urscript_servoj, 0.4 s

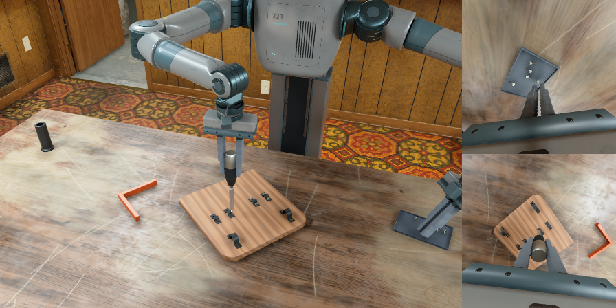R joints 92 18 -93 85 -88 88 62, 652 -42 193, 0 0 -100, 9 -100 0, 31. L joints 44 77 -65 93 107 -53 -61, 543 486 28, 23 -45 -87, 89 46 0, 7. Torso joints 693. Base. Camera 1486 259 857, -77 -28 -57, -33 94 -1
servoj([1.6117, 0.3163, -1.6197, 1.4917, -1.5319, 1.5357, 1.0847]) # right
rq_move(192) # right
servoj([0.7759, 1.3500, -1.1309, 1.6217, 1.8629, -0.9235, -1.0589]) # left
rq_move(240) # left
set_torso([0.693])
set_base([0.000, 0.000, 0.0000])

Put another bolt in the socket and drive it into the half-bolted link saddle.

servoj([1.5912, 0.3158, -1.6293, 1.4931, -1.5505, 1.5188, 1.0869]) # right
rq_move(211) # right
servoj([0.7632, 1.3442, -1.1345, 1.6160, 1.8603, -0.9084, -1.0664]) # left
rq_move(238) # left
set_base([0.000, 0.000, -0.0003])
